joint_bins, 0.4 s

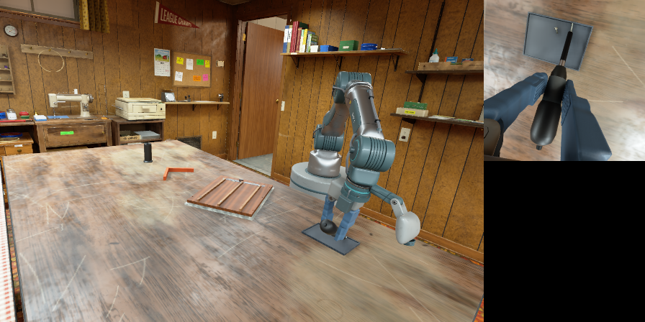R joints -39 49 68 -6 74 43, 546 378 833, -9 -21 -97, 2 98 -21, 30. Torso joints 54. Base. Camera 1193 682 1213, -64 -71 -28, -75 66 7

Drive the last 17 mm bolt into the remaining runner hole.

128 128 130 128 126 129 61 128 128 128 128
